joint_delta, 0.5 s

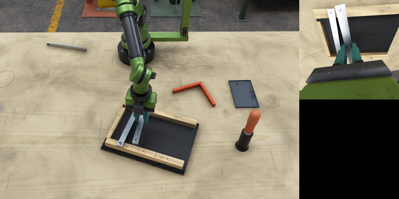R joints 14 32 24 93 -34 69 8, 449 30 106, -1 0 -100, 21 98 0, 20. Camera 1101 52 983, -64 1 -77, 1 100 0

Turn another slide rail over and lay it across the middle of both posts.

R440530484470503493619481
